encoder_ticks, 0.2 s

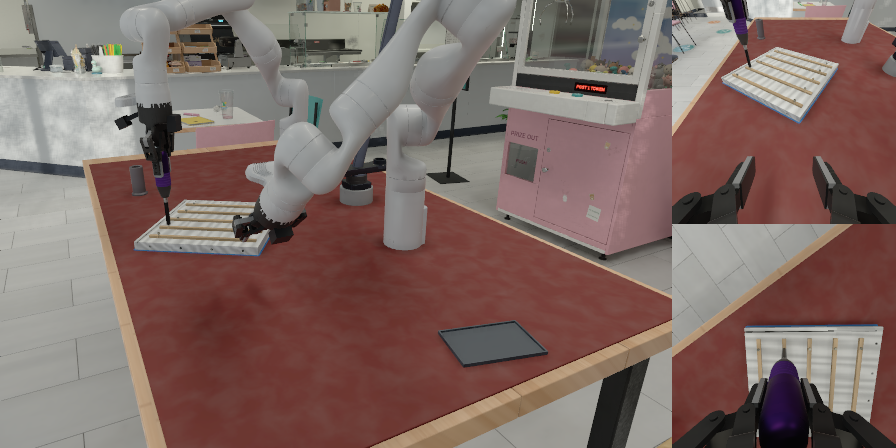R joints 39 46 7 59 -5 74 -67, 553 28 184, 1 0 -100, -56 -83 0, 35. L joints -66 57 -47 101 -7 60 121, 434 380 119, 0 -77 -64, -100 0 0, 60. Camera 730 1251 489, -44 -82 -36, -88 47 0
2491,2574,2125,2725,1990,2892,1285,35,1298,2695,1512,3193,1973,2729,3420,60

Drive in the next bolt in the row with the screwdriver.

2490,2579,2125,2727,1990,2886,1285,0,1298,2695,1512,3193,1973,2729,3420,60
